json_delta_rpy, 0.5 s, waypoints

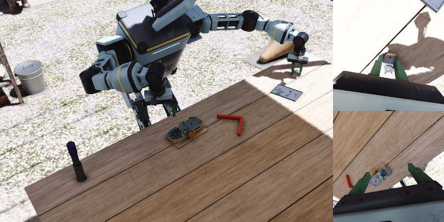R 556 -302 267, 0 0 -100, -51 -86 0, 104. L 479 684 17, 5 -5 -100, -86 -51 -2, 31. Base. Camera 1665 -937 1288, -67 41 -62, 57 82 -8

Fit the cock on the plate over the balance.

{"right": {"position": {"x": 0.0, "y": 0.1, "z": 0.0}}, "left": {"position": {"x": 0.2, "y": 0.8, "z": 12.2}, "grip": 0.19}, "base": {"forward": 0.0, "left": -0.1, "turn_left": 0.0}}
